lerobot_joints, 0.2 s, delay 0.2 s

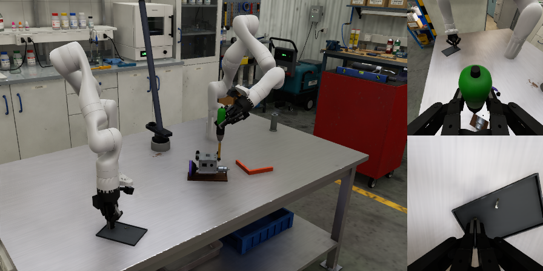R joints -44 49 -30 96 33 43 95, 501 -544 29, 0 0 -100, 99 10 0, 2. L joints 11 31 3 98 -61 74 -54, 452 5 278, -21 -80 -56, -97 25 1, 34. Camera 1560 -1043 804, -71 61 -36, 64 77 4
{"right_j1.pos": -44.3, "right_j2.pos": 49.2, "right_j3.pos": -29.5, "right_j4.pos": 96.3, "right_j5.pos": 32.9, "right_j6.pos": 43.3, "right_j7.pos": 94.8, "right_grip.pos": 2, "left_j1.pos": 11.3, "left_j2.pos": 30.9, "left_j3.pos": 2.8, "left_j4.pos": 97.9, "left_j5.pos": -60.8, "left_j6.pos": 73.9, "left_j7.pos": -53.9, "left_grip.pos": 40}

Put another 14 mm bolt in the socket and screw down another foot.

{"right_j1.pos": -49.0, "right_j2.pos": 47.2, "right_j3.pos": -36.5, "right_j4.pos": 90.6, "right_j5.pos": 25.1, "right_j6.pos": 55.5, "right_j7.pos": 102.4, "right_grip.pos": 0, "left_j1.pos": 13.9, "left_j2.pos": 27.6, "left_j3.pos": 2.3, "left_j4.pos": 93.2, "left_j5.pos": -59.8, "left_j6.pos": 75.6, "left_j7.pos": -62.4, "left_grip.pos": 0}
